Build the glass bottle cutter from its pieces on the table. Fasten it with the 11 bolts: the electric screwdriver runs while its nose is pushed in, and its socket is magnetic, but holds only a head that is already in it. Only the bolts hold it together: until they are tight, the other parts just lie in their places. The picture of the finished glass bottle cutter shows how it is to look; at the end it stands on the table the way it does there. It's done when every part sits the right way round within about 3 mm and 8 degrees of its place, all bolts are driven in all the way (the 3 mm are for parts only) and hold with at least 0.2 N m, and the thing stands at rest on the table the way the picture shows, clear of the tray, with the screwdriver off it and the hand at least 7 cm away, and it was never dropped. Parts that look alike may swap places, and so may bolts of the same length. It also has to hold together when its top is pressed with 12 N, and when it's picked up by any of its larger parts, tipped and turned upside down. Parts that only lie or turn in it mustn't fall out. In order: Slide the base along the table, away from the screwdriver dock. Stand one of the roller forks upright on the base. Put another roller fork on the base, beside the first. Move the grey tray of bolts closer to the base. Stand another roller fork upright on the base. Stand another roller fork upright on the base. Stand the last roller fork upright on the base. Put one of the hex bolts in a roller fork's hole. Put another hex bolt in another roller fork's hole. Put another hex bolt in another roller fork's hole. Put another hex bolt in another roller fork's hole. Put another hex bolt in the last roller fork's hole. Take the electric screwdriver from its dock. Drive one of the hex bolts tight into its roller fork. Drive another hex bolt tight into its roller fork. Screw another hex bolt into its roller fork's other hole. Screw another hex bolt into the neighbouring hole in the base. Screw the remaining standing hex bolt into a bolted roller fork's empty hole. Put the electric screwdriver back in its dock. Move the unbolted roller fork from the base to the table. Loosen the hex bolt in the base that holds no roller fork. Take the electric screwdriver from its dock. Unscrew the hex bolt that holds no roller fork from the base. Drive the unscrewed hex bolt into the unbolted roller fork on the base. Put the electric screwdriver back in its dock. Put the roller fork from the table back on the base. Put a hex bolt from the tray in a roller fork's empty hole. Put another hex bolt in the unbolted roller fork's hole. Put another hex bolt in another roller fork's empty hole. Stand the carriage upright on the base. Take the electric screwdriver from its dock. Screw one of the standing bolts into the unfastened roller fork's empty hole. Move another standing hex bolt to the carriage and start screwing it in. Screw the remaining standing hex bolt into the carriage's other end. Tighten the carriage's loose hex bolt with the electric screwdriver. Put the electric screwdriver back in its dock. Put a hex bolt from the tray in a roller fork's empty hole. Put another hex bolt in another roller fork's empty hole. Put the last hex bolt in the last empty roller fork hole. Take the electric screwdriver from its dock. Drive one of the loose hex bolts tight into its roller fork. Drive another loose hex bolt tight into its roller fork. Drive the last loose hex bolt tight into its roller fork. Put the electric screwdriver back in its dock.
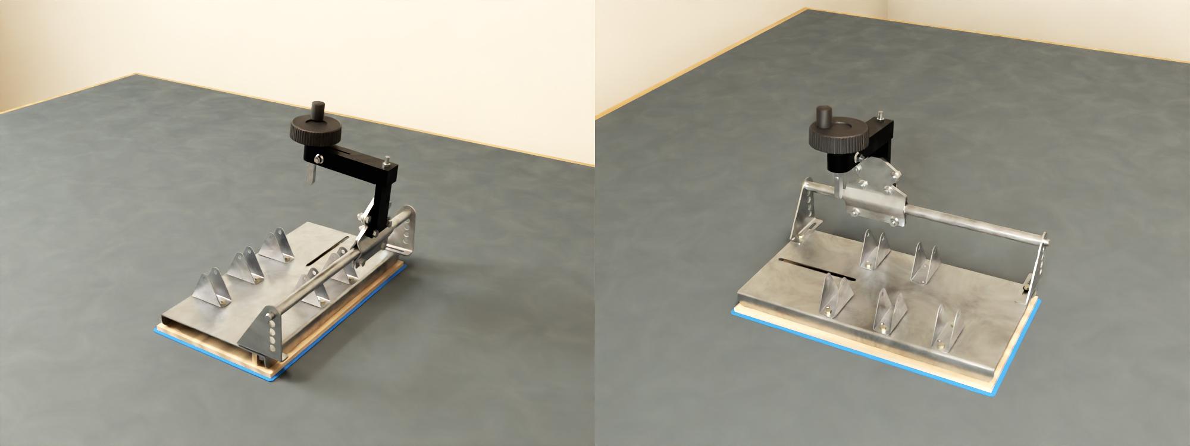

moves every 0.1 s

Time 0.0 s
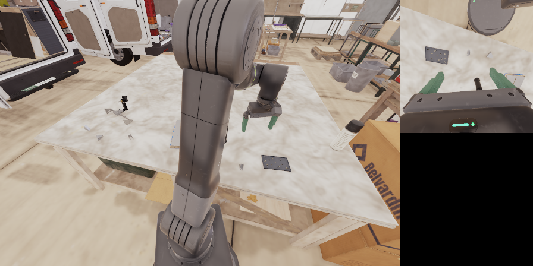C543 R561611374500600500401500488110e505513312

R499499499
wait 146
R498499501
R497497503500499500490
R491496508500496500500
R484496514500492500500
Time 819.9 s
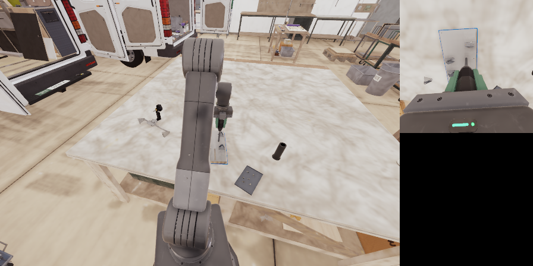C543 R529649421501600499600499499032e502534353

hold
hold
hold
hold
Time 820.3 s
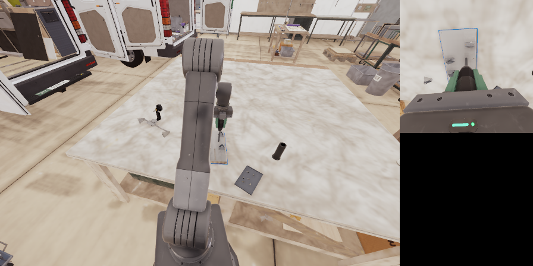C543 R529649421501600499600499499032e502534353

hold
hold
hold
hold
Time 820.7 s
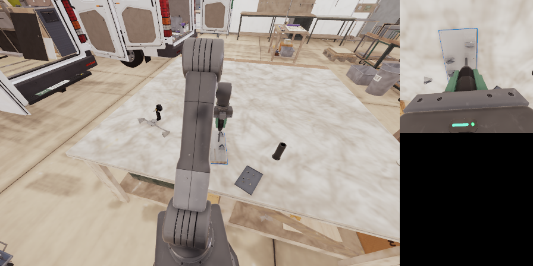C543 R529649421501600499600499499032e502534353

hold
hold
hold
hold
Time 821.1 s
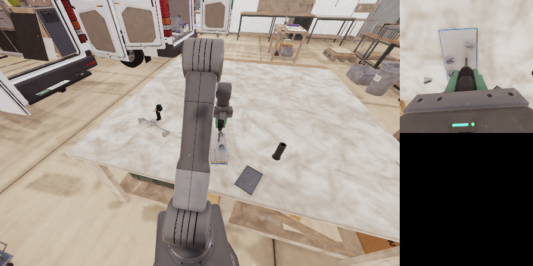C543 R529649421501600499600499499032e502534353

hold
hold
hold
hold
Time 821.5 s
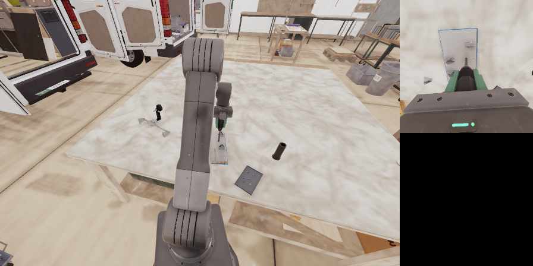C543 R529649421501600499600499499032e502534353

hold
hold
hold
hold
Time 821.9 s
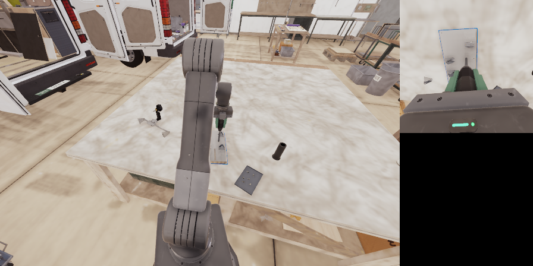C543 R529649421501600499600499499032e502534353

hold
hold
hold
hold
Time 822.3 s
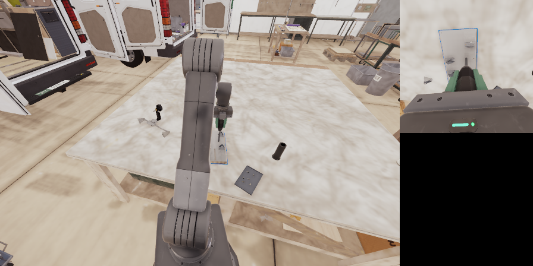C543 R529649421501600499600499499032e502534353

hold
hold
R499500499500495500500
R499499499500489500500
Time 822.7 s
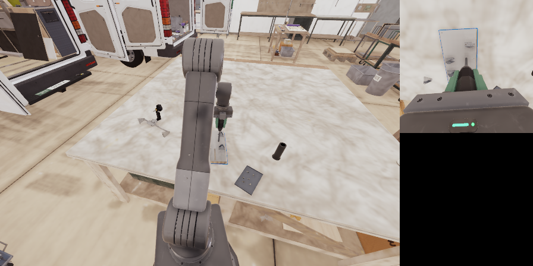C543 R529649421501600499600499501032e502534353

R499499499500486500500
R499500498500486501500
R499500498500486501500
R499499498500486500500
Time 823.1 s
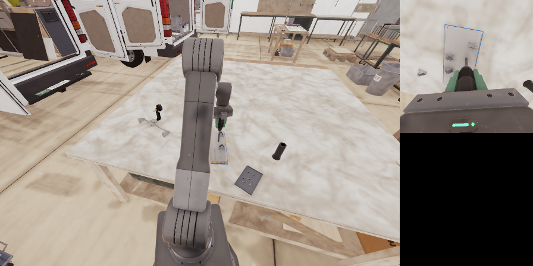C543 R529649421500600499598500519032e502534353

R500499498500486500500
R501499498500486500500
R501499499500486500500
R500499500500486500500
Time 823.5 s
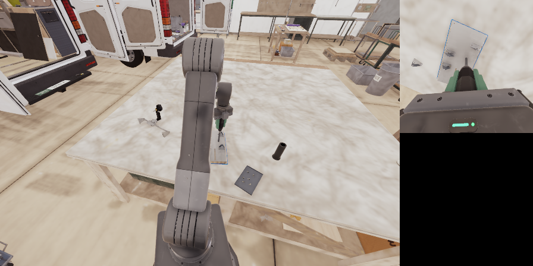C543 R530649420501600499591500542032e502534352

R499499501500486500500
R499499500501486500500
R498499500501486500500
R498499499501486500500
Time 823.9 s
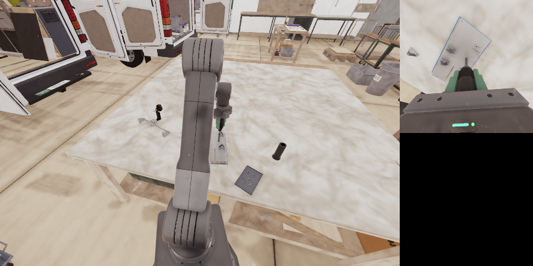C543 R529649420501600499582500558032e501534353

R499500499501486501500
R500500499501486501500
R500499499501486501500
R500499499500486500500
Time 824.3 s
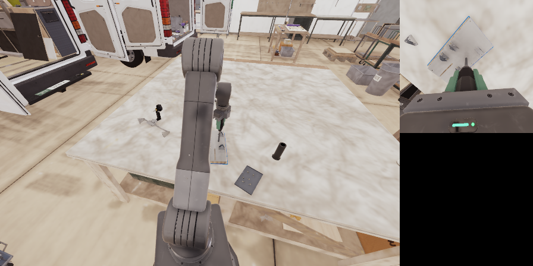C543 R529649420501600499566500575032e501534353

R500499499500487500500
R500499500500487500500
R500499500501486500500
R500499499501486500500
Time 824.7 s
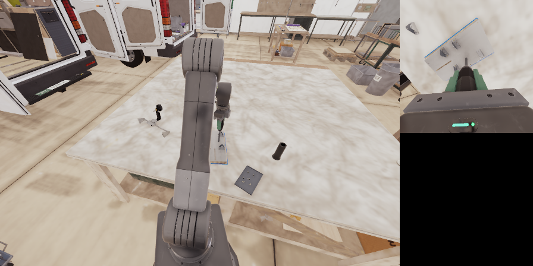C543 R530649420501600499552500586032e501534353

R499500500501491500500
R499499500
R499500500
hold
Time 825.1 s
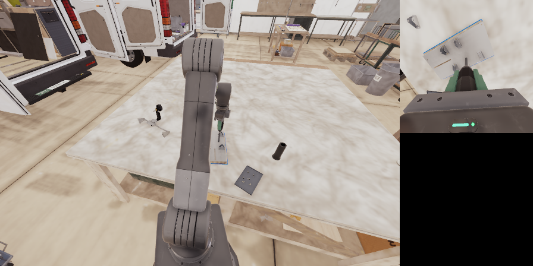C543 R530649420502600499542500591032e501534353

hold
hold
hold
hold
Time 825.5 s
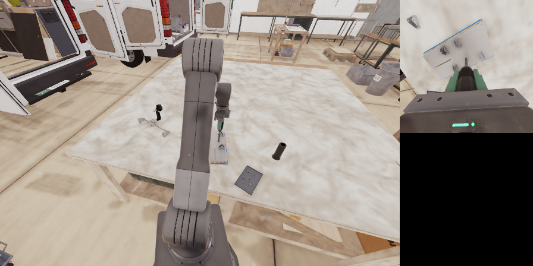C543 R530649420502600499542500591032e501534353

hold
hold
hold
hold
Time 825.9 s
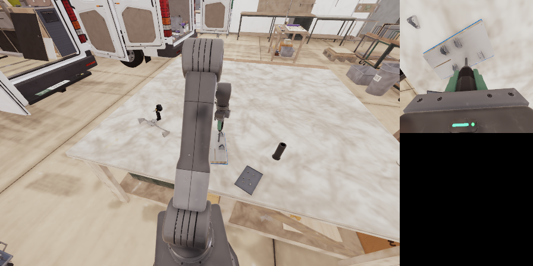C543 R530649420502600499542500591032e501534353

hold
hold
hold
hold
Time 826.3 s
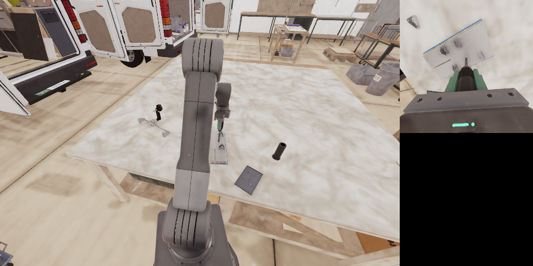C543 R530649420502600499542500591032e501534353

hold
hold
hold
hold
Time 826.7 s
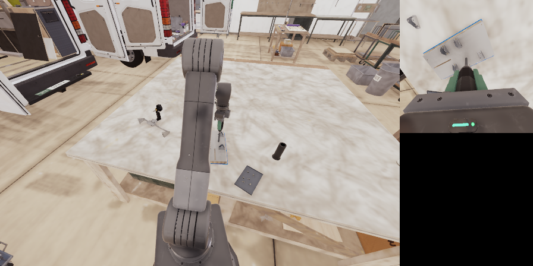C543 R530649420502600499542500591032e501534353

hold
hold
hold
hold
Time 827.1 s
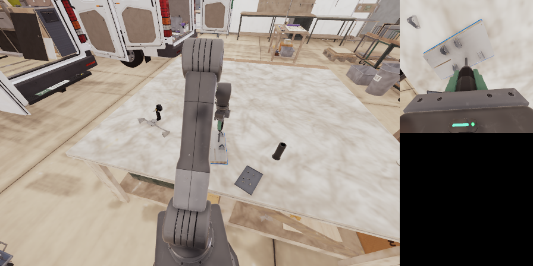C543 R530649420502600499542500591032e501534353

hold
R500501499
R500502499
R500503499
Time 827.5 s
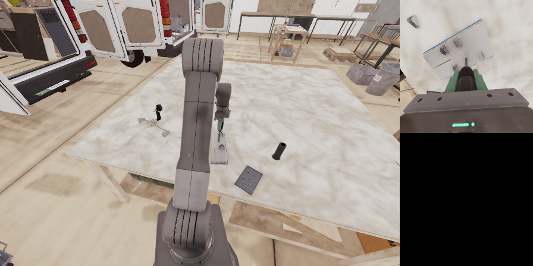C543 R530650420501600499542500591032e502534353

R499503499
R499503499
hold
hold
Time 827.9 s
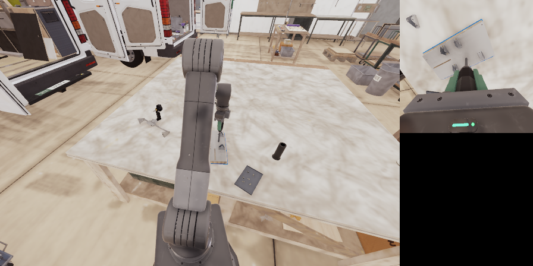C543 R530650420502600499542500591032e502534353

hold
hold
hold
hold
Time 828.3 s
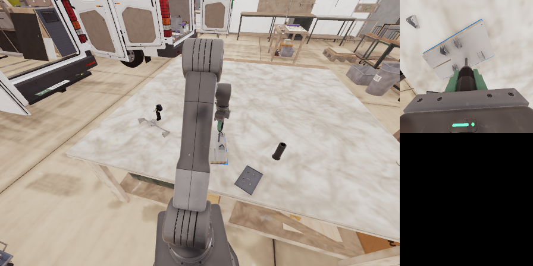C543 R530650420502600499542500591032e502534353

hold
hold
hold
hold
